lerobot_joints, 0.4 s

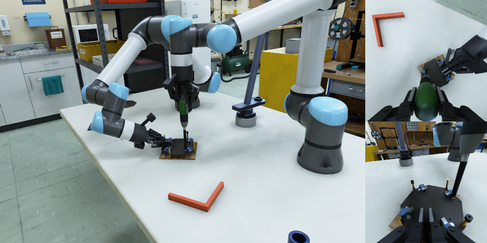R joints 19 46 79 67 56 22, 452 -3 804, -84 29 -45, 34 94 -4, 8. L joints 28 0 110 110 90 50, 415 83 975, 0 -1 -100, 38 -93 1, 36. Camera 917 860 1295, -50 -78 -38, -83 55 -5
{"right_j1.pos": 19.0, "right_j2.pos": 45.5, "right_j3.pos": 79.5, "right_j4.pos": 67.3, "right_j5.pos": 56.5, "right_j6.pos": 21.7, "right_grip.pos": 9, "left_j1.pos": 27.5, "left_j2.pos": 0.1, "left_j3.pos": 109.9, "left_j4.pos": 110.3, "left_j5.pos": 89.7, "left_j6.pos": 49.6, "left_grip.pos": 42}

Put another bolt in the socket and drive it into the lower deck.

{"right_j1.pos": 19.0, "right_j2.pos": 44.7, "right_j3.pos": 79.0, "right_j4.pos": 66.4, "right_j5.pos": 57.0, "right_j6.pos": 22.4, "right_grip.pos": 10, "left_j1.pos": 27.5, "left_j2.pos": -0.8, "left_j3.pos": 107.8, "left_j4.pos": 107.3, "left_j5.pos": 89.7, "left_j6.pos": 49.6, "left_grip.pos": 31}
